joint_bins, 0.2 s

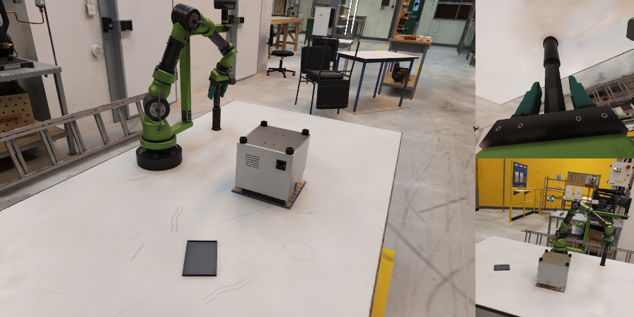R joints -47 18 37 107 -149 -64 112, -1 407 168, -35 13 -93, -34 -94 0, 54. Camera 752 -830 563, -40 80 -45, 88 47 5

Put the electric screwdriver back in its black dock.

129 126 128 126 130 123 129 148
